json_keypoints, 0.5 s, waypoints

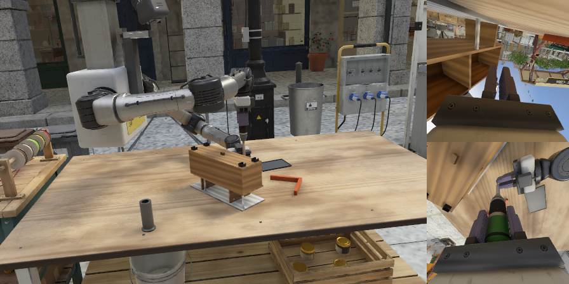R 505 54 272, 0 -1 -100, -16 99 -1, 33. L 502 65 86, 30 -94 -18, 95 30 0, 9. Base. Camera 564 -1317 629, -13 94 -30, 99 11 -6
{"right": {"points": [504.7, 55.8, 391.7, 509.1, 28.3, 272.0, 500.5, 80.7, 271.4]}, "left": {"points": [466.3, 177.3, 107.1, 515.7, 69.0, 85.9, 487.8, 60.2, 85.9]}, "base": [0.0, 0.0, 0.000]}

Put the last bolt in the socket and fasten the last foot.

{"right": {"points": [511.5, 35.6, 442.6, 512.7, 24.0, 322.8, 510.5, 44.4, 322.5]}, "left": {"points": [479.5, 214.8, 111.4, 529.1, 106.6, 90.3, 500.8, 97.7, 90.3]}, "base": [0.0, -0.2, 0.000]}
